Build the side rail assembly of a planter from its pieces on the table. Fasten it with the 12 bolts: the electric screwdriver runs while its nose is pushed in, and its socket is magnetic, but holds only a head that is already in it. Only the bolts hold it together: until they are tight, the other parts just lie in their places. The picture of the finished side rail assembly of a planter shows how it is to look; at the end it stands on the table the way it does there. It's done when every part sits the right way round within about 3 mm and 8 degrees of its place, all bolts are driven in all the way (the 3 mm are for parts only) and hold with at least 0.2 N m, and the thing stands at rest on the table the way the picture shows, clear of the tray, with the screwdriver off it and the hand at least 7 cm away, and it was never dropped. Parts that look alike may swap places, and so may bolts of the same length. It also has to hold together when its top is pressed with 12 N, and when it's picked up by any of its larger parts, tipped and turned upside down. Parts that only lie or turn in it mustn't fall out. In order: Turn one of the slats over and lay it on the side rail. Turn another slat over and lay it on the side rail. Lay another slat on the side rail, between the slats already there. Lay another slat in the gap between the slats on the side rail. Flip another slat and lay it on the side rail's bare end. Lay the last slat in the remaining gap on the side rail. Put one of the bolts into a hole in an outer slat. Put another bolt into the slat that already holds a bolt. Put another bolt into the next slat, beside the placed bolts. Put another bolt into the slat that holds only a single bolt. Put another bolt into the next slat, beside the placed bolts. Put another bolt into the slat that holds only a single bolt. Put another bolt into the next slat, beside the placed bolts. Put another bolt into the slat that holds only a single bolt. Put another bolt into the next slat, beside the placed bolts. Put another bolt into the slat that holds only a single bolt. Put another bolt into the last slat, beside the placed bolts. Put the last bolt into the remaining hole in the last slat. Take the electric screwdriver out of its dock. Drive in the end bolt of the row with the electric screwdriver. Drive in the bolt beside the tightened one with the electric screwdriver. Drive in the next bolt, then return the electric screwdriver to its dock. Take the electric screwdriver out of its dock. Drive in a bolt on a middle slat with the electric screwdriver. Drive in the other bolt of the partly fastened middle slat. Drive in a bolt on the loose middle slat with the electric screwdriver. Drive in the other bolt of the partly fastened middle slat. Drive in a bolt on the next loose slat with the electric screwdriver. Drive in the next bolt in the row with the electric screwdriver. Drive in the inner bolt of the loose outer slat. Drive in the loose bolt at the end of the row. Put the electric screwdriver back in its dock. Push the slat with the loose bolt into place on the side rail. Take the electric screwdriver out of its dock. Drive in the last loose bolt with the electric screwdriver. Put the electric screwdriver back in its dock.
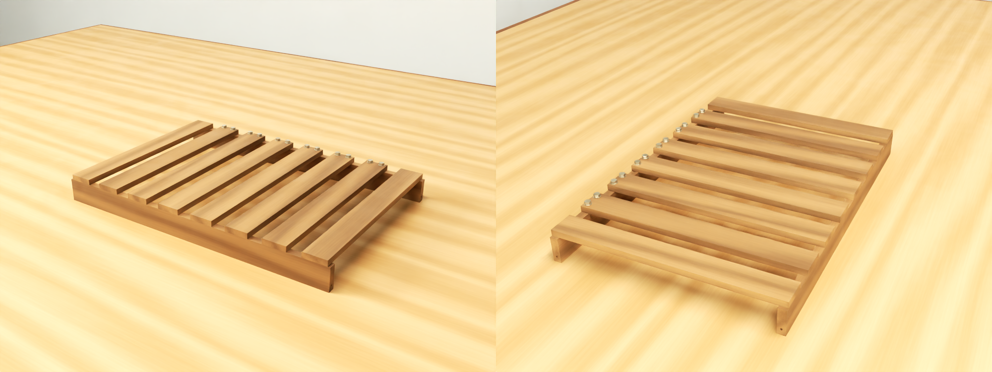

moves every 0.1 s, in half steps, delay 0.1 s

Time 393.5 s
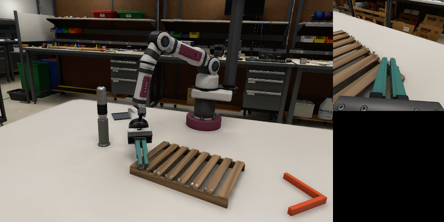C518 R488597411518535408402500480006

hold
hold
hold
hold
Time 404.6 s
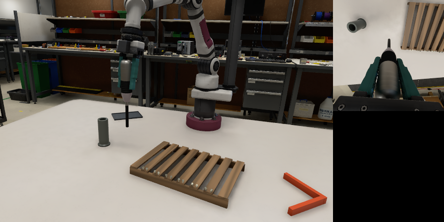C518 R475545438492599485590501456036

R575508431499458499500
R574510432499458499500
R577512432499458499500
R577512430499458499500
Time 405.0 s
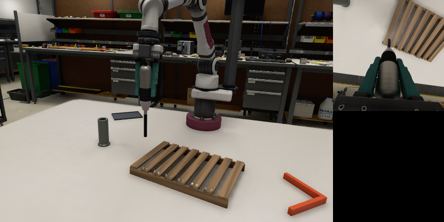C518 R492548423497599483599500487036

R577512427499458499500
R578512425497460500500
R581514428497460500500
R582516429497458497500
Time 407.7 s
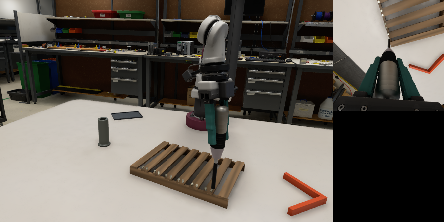C518 R535564385512598485578500563036

R499504504
R501502501
R501502501
R500504500
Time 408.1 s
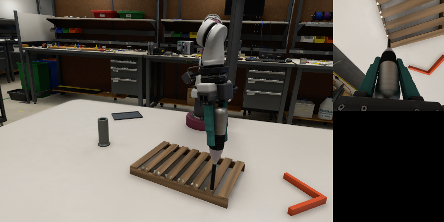C518 R536565386512598485578500563036

hold
hold
hold
hold
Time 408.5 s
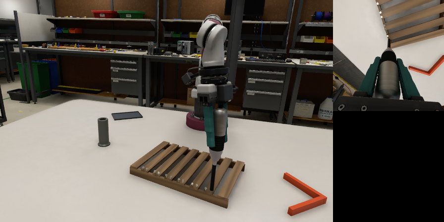C518 R535565386512598485578500563036

hold
hold
hold
hold
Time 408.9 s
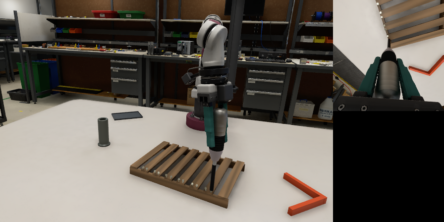C518 R535565386511598485578500563036

hold
hold
R499500501
R499502501
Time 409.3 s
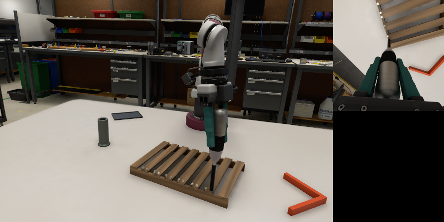C518 R535565386511598485578501563036

R500504500
R500508500
R501510499
R501508499
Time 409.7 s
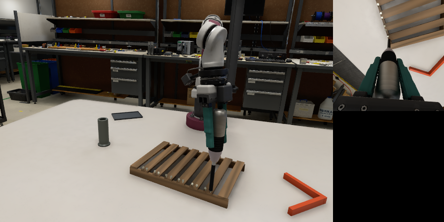C518 R535566386511598485578501563036

hold
R500506500
hold
hold
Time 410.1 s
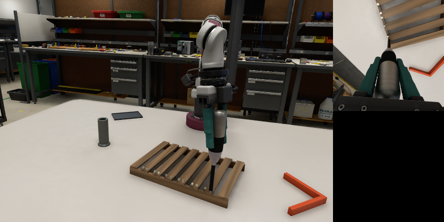C518 R535566386511598485578500563036

hold
R501506501
hold
hold
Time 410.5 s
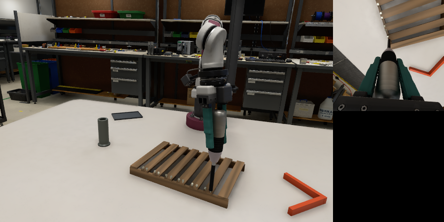C518 R535566386511598485578501563036

R501508501
hold
hold
hold
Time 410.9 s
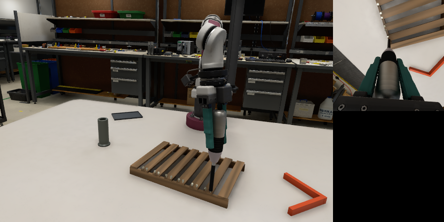C518 R535566386511598485578501563036

hold
hold
hold
R500508500
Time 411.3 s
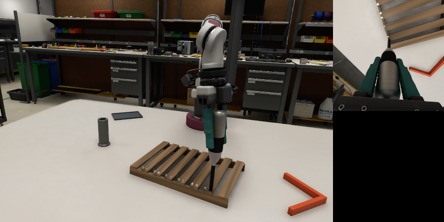C518 R535566386511598485578501563036

hold
hold
hold
hold
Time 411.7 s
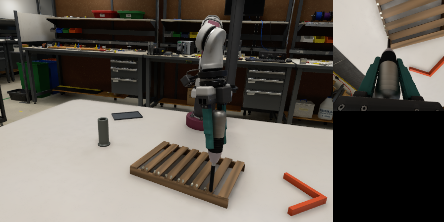C518 R535567386511598485578500563036

hold
hold
hold
hold
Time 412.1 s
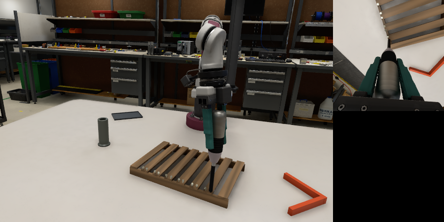C518 R535567386511598485578500563036

R500506500
hold
hold
R500506500
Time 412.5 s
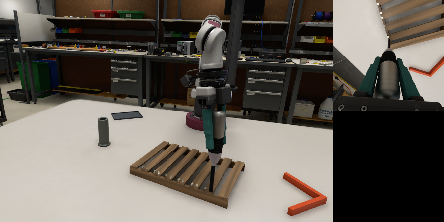C518 R535567386512598485578500563036

hold
hold
R501506499
hold
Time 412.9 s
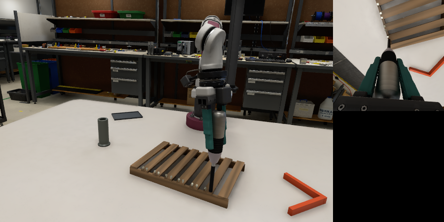C518 R535567386511598486578500563036

hold
R500506500
hold
hold
